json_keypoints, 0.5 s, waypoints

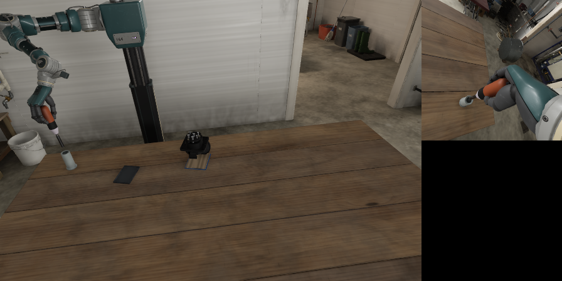R 540 -297 267, 2 1 -100, 87 -50 1, 26, tips 15 27 124, 24 67 125, 6 67 125, -10 43 56, -22 42 51. Base. Camera 1580 312 761, -83 6 -56, 11 99 -6
{"arm": {"points": [537.1, -298.8, 387.1, 520.1, -286.0, 266.8, 559.8, -308.8, 267.5], "thumb": [15.2, 26.5, 124.1], "index": [23.6, 67.4, 125.1], "middle": [5.6, 67.2, 125.3], "ring": [-10.1, 43.4, 55.9], "little": [-21.8, 42.1, 50.9]}, "base": [0.0, 0.0, 0.000]}

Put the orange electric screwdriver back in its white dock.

{"arm": {"points": [537.0, -296.1, 326.1, 526.1, -289.4, 205.8, 552.9, -304.7, 206.5], "thumb": [18.7, 56.5, 113.0], "index": [22.0, 51.4, 120.0], "middle": [5.6, 53.8, 119.6], "ring": [-9.8, 43.7, 55.3], "little": [-21.3, 41.8, 51.1]}, "base": [0.1, 0.1, 0.000]}
